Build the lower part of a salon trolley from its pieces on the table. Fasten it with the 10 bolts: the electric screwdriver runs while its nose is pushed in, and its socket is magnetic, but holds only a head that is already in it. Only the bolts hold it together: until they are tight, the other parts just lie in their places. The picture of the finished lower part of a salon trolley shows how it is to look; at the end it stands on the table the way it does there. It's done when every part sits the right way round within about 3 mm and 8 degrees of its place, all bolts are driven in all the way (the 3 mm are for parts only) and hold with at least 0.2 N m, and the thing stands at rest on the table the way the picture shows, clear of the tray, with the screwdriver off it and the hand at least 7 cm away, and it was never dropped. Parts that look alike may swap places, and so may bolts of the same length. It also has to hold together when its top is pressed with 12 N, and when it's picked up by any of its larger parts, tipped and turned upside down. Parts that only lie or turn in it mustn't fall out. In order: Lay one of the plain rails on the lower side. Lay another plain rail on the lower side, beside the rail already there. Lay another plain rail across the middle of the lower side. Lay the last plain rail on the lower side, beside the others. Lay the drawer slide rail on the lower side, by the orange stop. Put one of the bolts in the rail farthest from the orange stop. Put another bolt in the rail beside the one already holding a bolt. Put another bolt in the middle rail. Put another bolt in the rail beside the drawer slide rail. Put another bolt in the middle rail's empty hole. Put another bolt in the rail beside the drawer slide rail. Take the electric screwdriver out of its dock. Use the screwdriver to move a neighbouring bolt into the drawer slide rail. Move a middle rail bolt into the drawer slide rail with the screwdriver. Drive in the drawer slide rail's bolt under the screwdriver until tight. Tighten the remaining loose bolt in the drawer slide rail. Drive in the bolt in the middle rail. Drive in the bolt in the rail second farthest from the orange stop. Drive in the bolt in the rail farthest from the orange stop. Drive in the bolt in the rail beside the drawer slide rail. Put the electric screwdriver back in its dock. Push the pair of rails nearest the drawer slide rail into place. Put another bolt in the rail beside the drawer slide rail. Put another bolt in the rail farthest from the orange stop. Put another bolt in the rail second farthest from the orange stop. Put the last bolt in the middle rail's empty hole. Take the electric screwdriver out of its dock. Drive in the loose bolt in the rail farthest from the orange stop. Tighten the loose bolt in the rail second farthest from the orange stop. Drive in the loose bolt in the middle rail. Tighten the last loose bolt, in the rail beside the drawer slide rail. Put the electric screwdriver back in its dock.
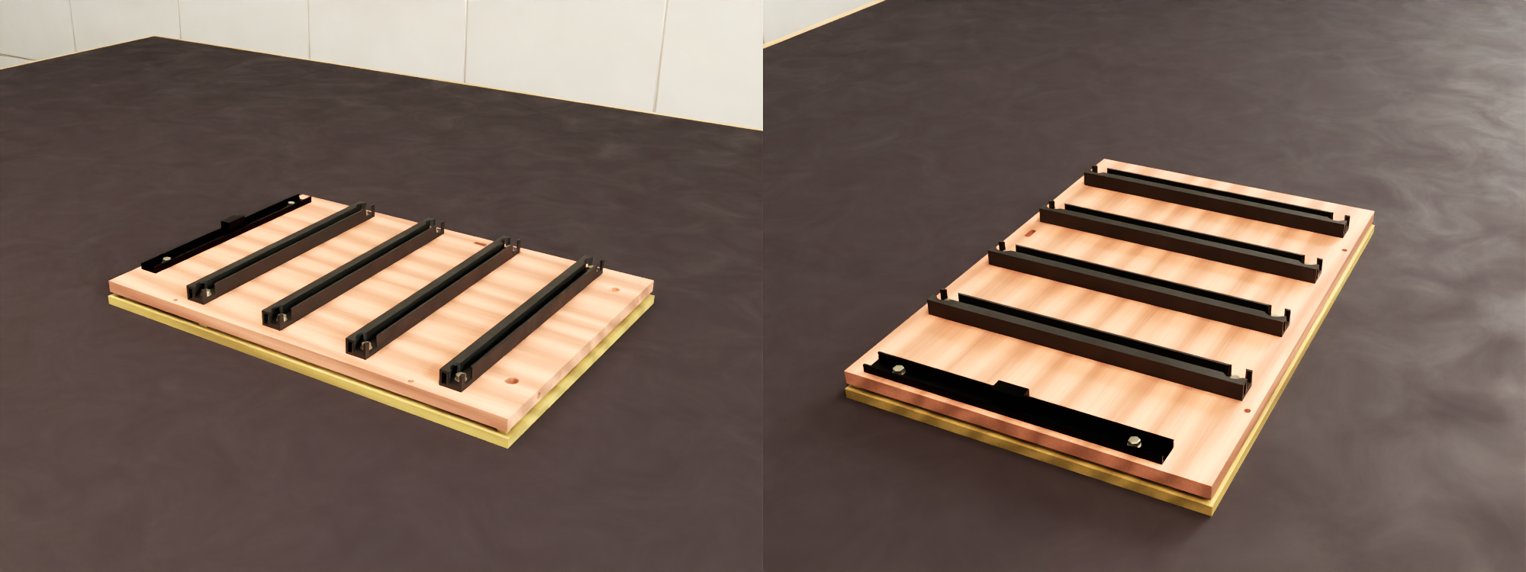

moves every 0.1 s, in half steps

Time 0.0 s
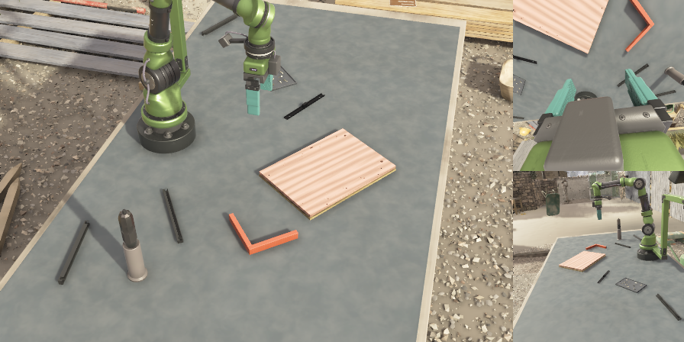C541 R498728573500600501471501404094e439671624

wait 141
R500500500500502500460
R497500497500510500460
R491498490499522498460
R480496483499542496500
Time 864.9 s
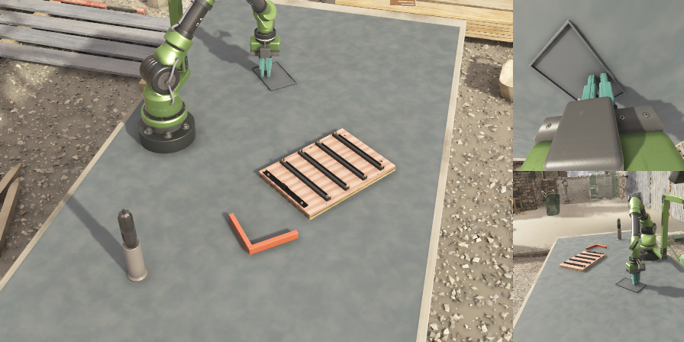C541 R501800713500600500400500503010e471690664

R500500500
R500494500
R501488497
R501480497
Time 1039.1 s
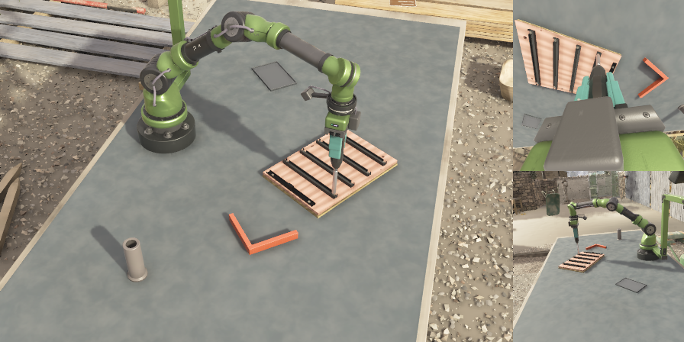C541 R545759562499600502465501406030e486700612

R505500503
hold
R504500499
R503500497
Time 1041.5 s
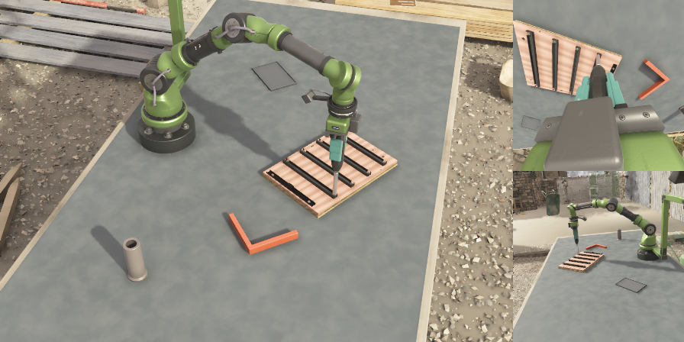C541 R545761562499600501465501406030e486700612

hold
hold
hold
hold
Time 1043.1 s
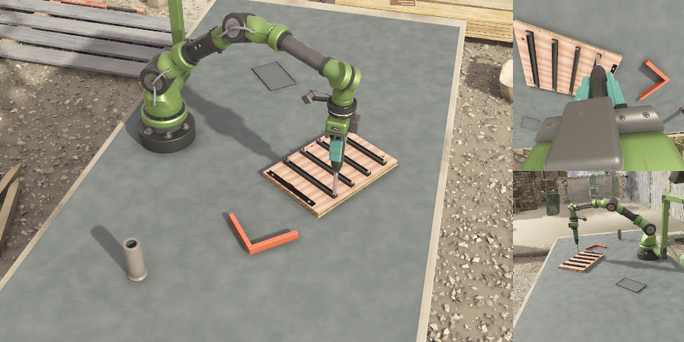C541 R545761562499600501465501406030e486700612

hold
hold
hold
hold
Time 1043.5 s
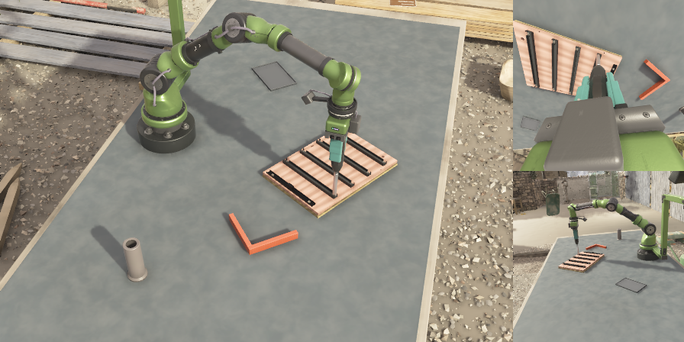C541 R545762562499600501465501406030e486700612

hold
hold
hold
hold
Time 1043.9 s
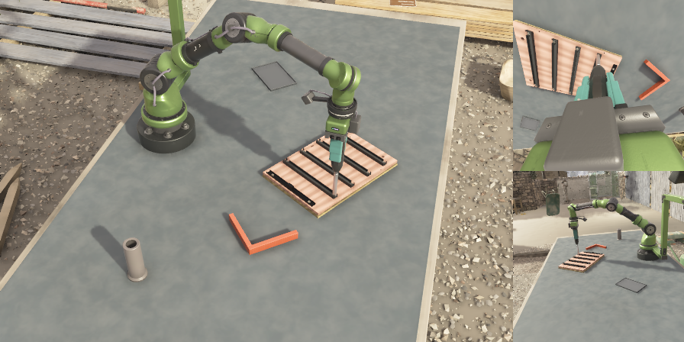C541 R545762562499600501465501406030e486700612

hold
hold
hold
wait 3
R500504500
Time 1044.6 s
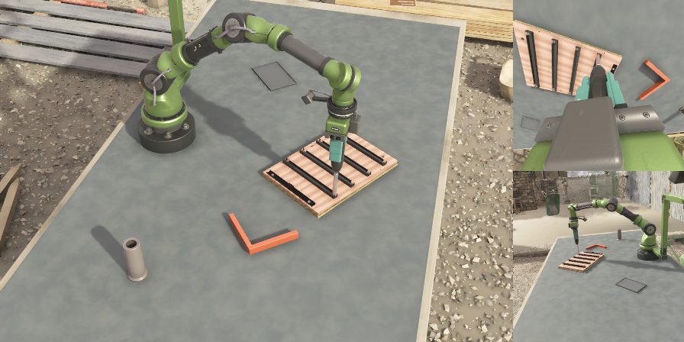C541 R545761562499600501465501406030e486700612

R502498499
R502496499500498500500
R502496499500496500500
R500494500500496500500
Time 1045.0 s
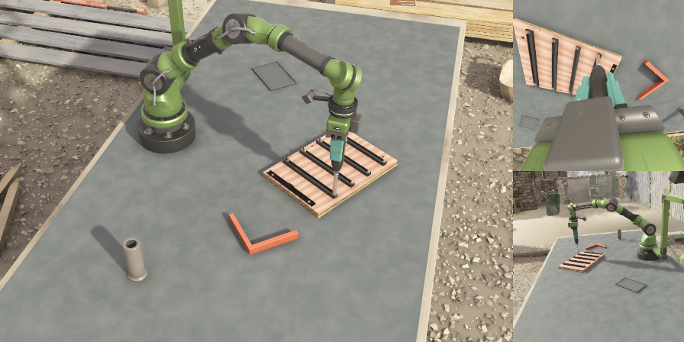C541 R545761562499600501467501406030e487701611

R500492500499494498500
R500488500
R500486500
hold
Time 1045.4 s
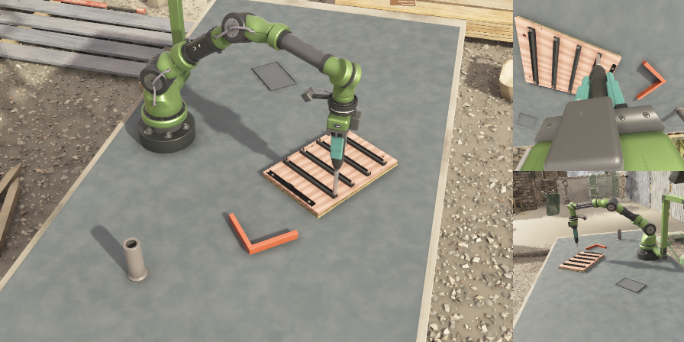C541 R545759562499600501469501405030e486700611

R499496498
hold
R500498500
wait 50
R498492501
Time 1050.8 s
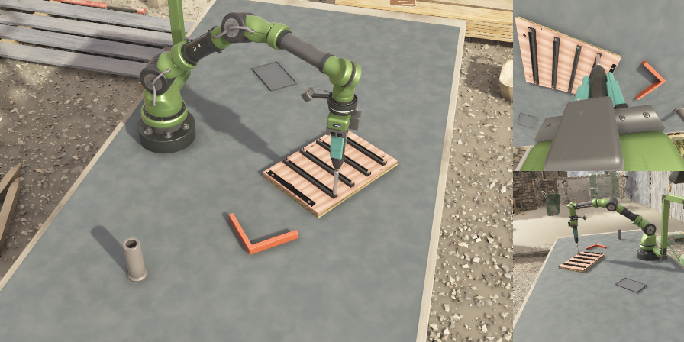C541 R545759562499600501469501405030e486700611

R497482503
R486476517
R469480537501502502500
R454488554
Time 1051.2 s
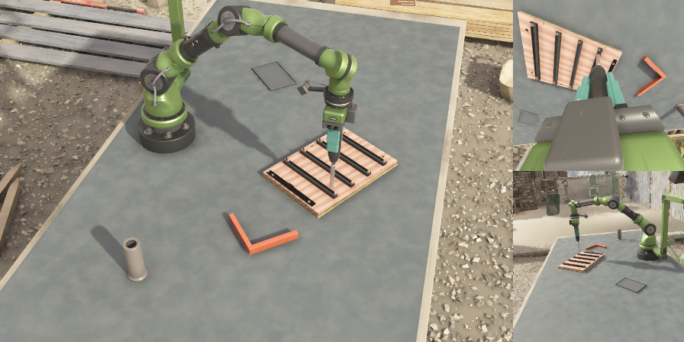C541 R542755565499600501468501405030e483695615

R447494565500502500500
R442498568500502500500
R440500569
R440498569501502502500
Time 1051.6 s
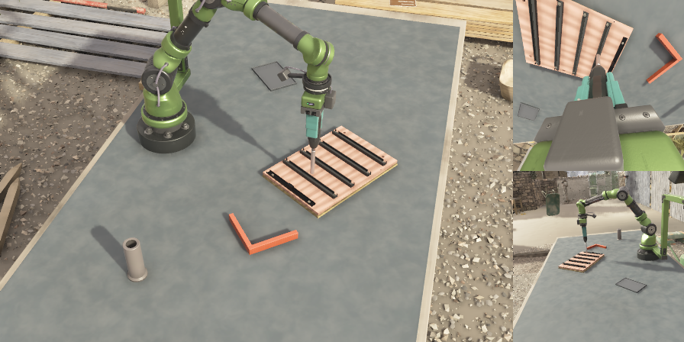C541 R530755579499600501467500406030e470682626

R438496569501504502500
R442498564
R451500557
R464504540500502500500
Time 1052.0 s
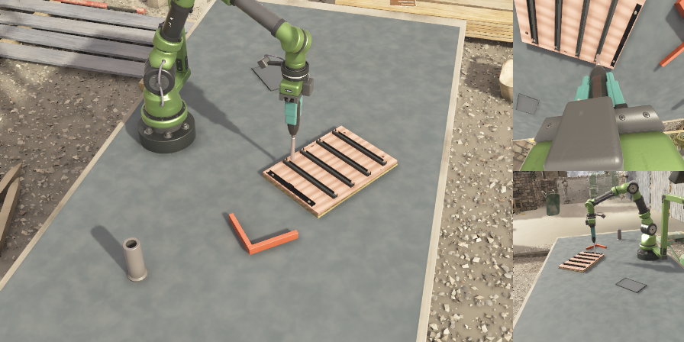C541 R518755593499600501466500406030e455674632

R482508522
R494508508
hold
hold
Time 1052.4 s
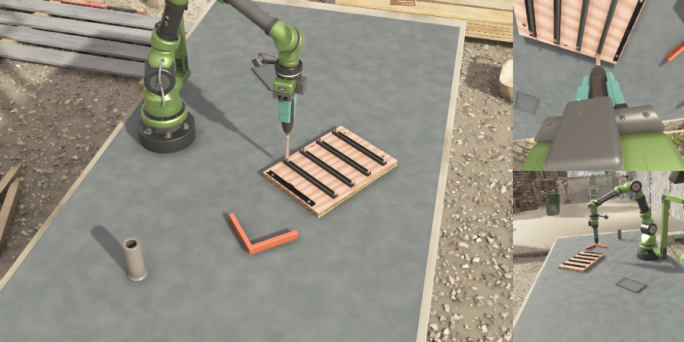C541 R515757596499600501465500406030e452673632

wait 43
R500500500
R500502500
R500506500
R501510502
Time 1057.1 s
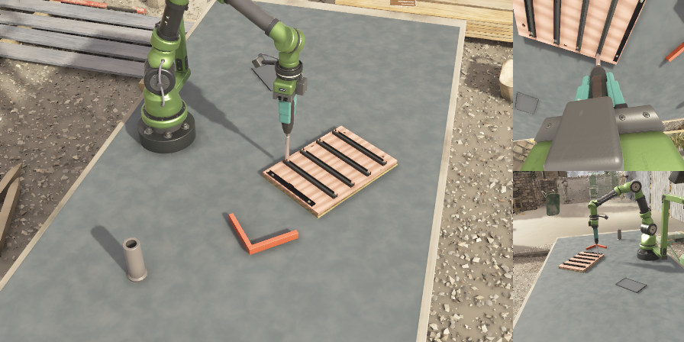C541 R515758595499600501465500406030e453673632

R501510502
R500506500
R500504500
R497504499
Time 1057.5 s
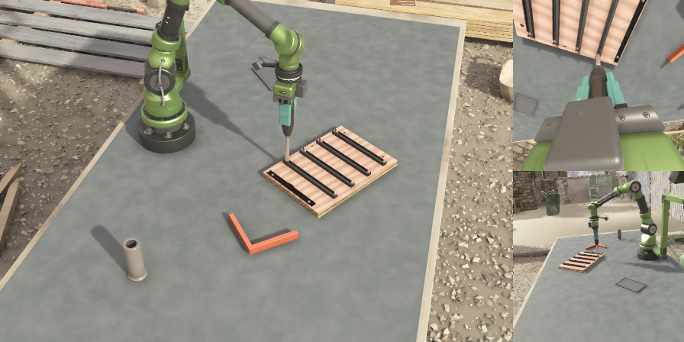C541 R515759596499600501465500406030e453673632

R498502501
R499504503
hold
R501504504
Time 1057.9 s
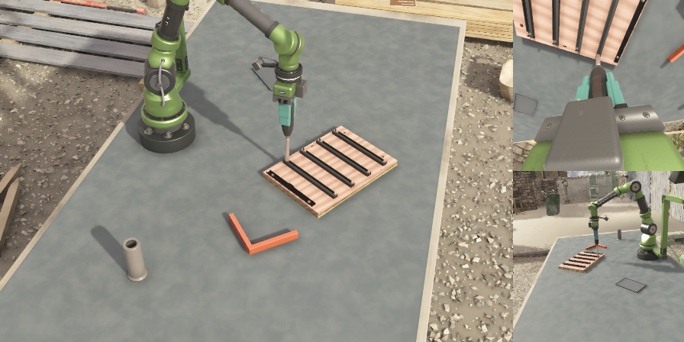C541 R515759596499600500465500406030e453673632

R503504501
R504504499
R501506497
R499506498
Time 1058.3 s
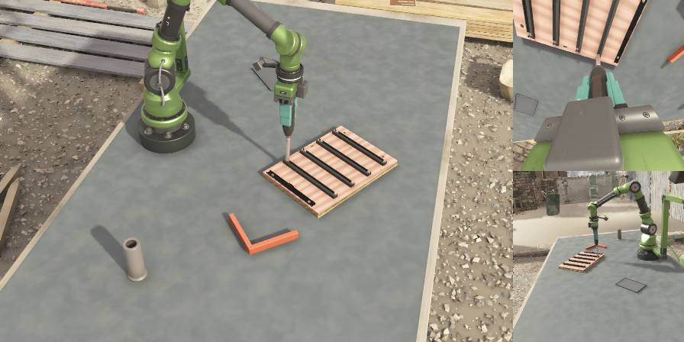C541 R516760596499600501465500406030e454674632

R497506499
R496506499
hold
R497508503501500502500
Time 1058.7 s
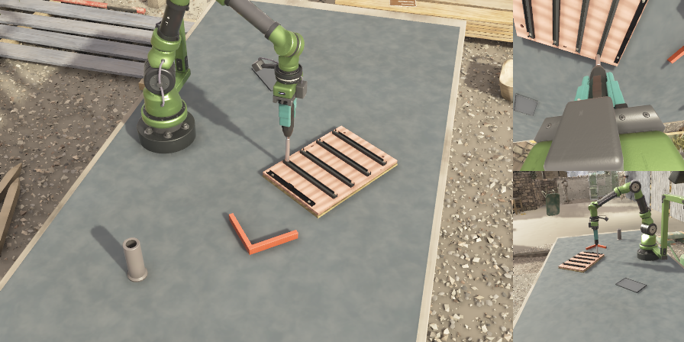C541 R515760595500600501465501406030e453673632

R499508503
hold
R498508501
R498506501
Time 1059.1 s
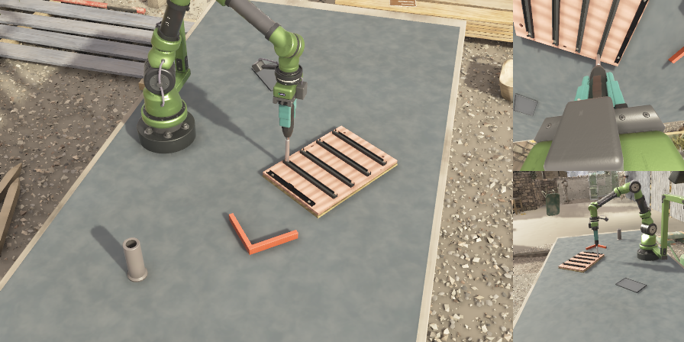C541 R515761596499600501465501406030e454674632

R500508500
R500506500
R500506500
hold
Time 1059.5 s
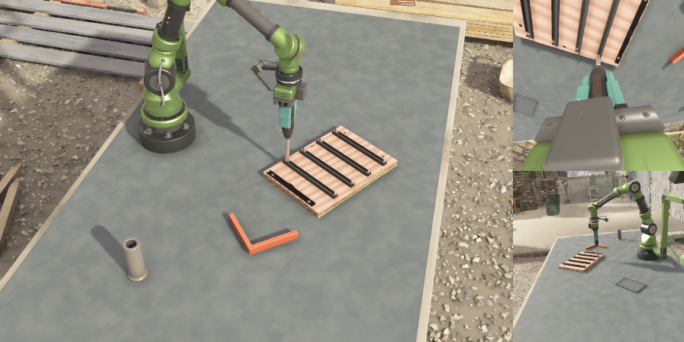C541 R515761596499600501465501406030e454674632

R500506500
hold
hold
hold
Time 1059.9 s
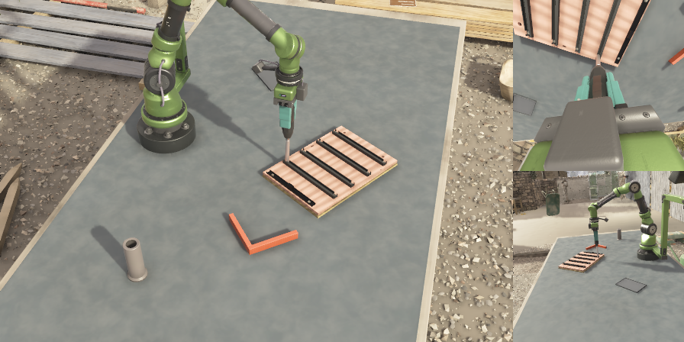C541 R515761596499600501466501406030e454674632

hold
hold
hold
hold
hold
R500506500
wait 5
R500506500
hold
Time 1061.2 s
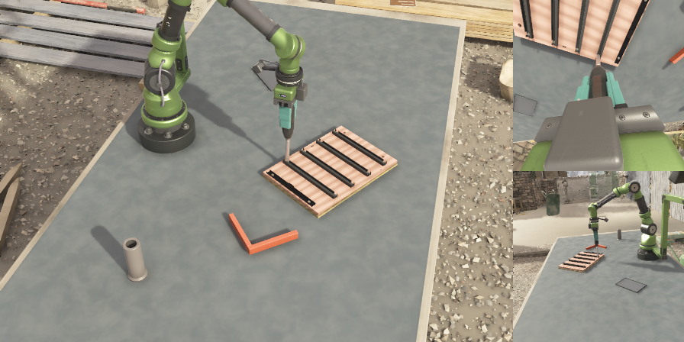C541 R516762596499600501465501406030e455674632

R500508500
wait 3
R499506498
hold
hold
R500506500
hold
R500508500
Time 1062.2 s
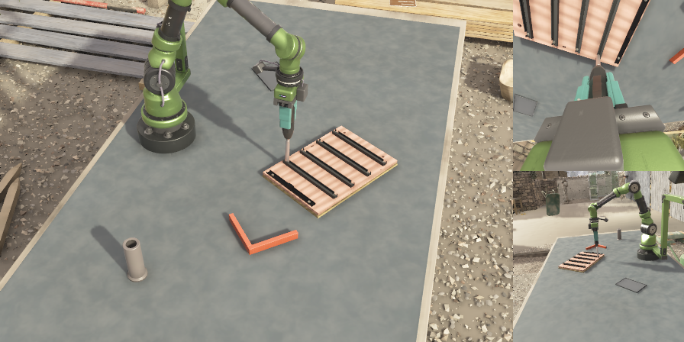C541 R516762596499600501465501406030e455674632

hold
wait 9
R500504500
R498500501
R498496501500498500500
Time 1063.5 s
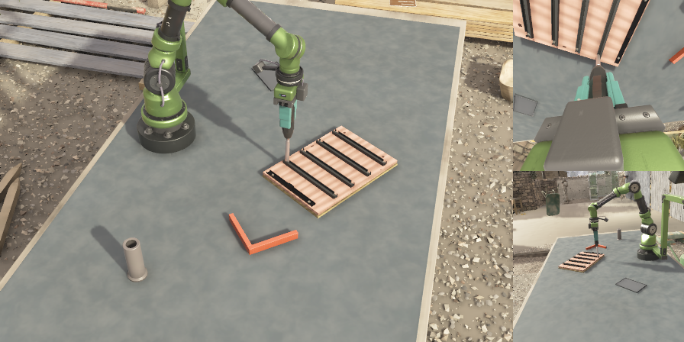C541 R515761596499600501465501406030e455674632

R498498501500496500500
R500498500500496500500
R500498500500494500500
R500494500
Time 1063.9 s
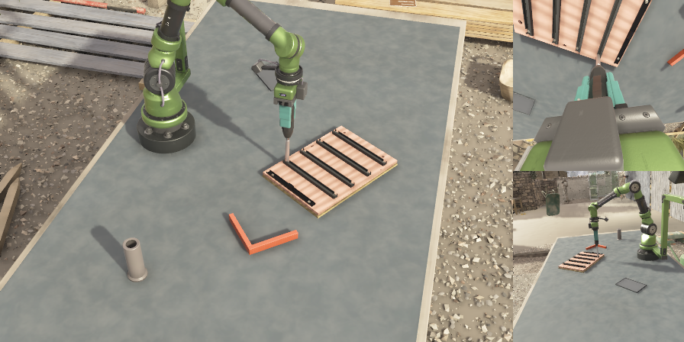C541 R515761596499600501469501405030e454674632

R500488500
R500486500
hold
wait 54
R500496500
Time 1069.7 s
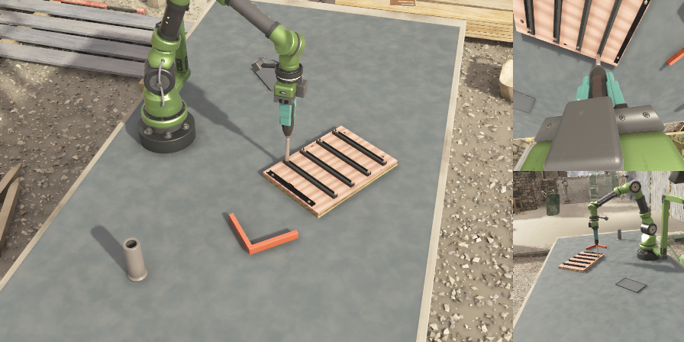C541 R515759596499600501469501405030e453673632

R501488502
R501474502
R499450498
R498432494
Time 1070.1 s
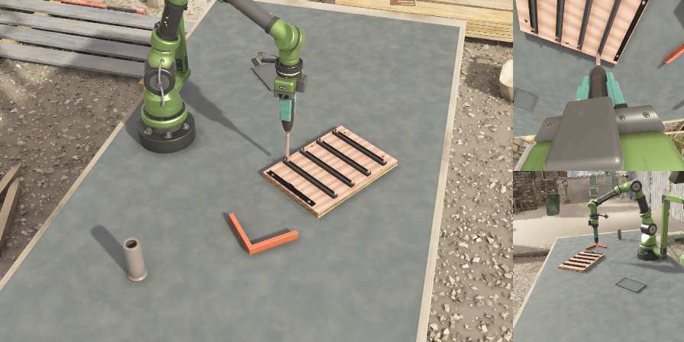C541 R515754596499600501469501405030e451673632

R490424480
R482422462
R472424444
R467424435
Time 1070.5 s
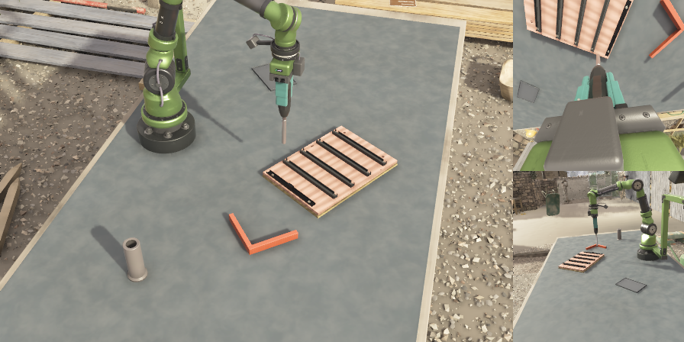C541 R512738588499600501469501405030e447672630

R463426428
R462426426
R462428424
R458434425498498501500
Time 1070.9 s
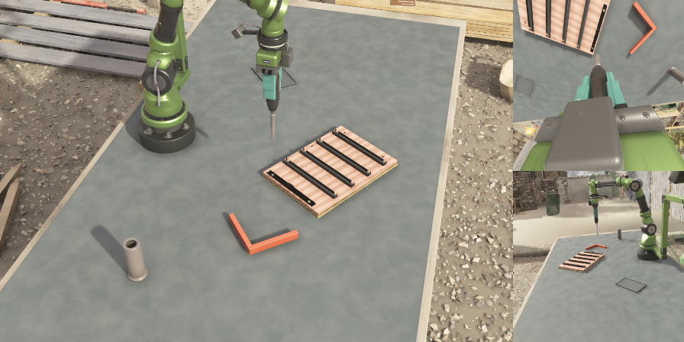C541 R504722573500600502469501405030e449672626

R447452431
R436468436e505504482
R422484438
R412492439
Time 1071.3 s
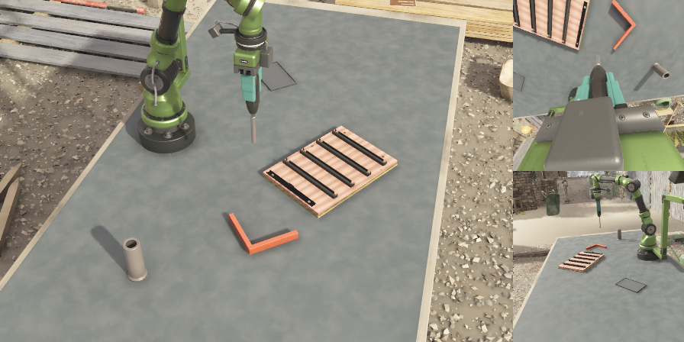C541 R491714559500600501470501405030e450673622

R406496441
R408496440
R410498440
R410500438500498500500
